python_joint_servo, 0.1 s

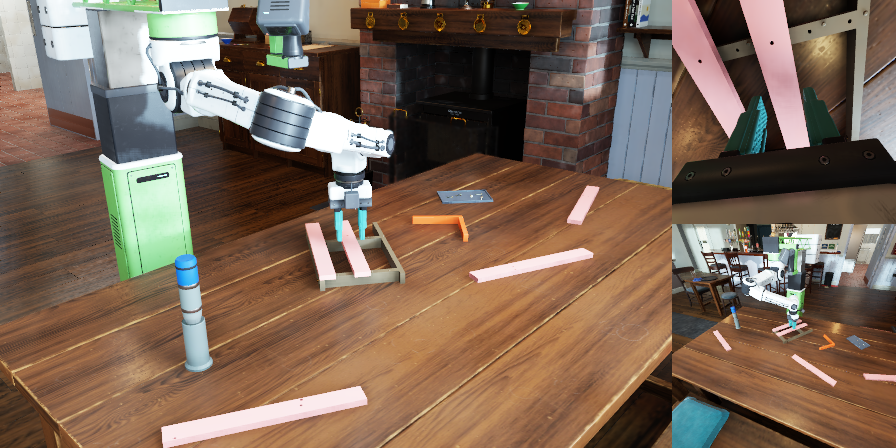R joints 3 89 -112 119 -102 72 -33, 530 272 64, 0 -1 -100, 49 87 -1, 42. Torso joints 377. Base. Camera 1649 -526 625, -77 52 -36, 57 82 -3
arm.servo_j([0.059, 1.551, -1.949, 2.084, -1.779, 1.254, -0.573])
arm.gripper.move(0.042)
torso.move(0.377)
base.move(0.000, 0.000, 0.000)

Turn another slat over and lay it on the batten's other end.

arm.servo_j([0.138, 1.576, -1.928, 2.106, -1.752, 1.262, -0.497])
arm.gripper.move(0.047)
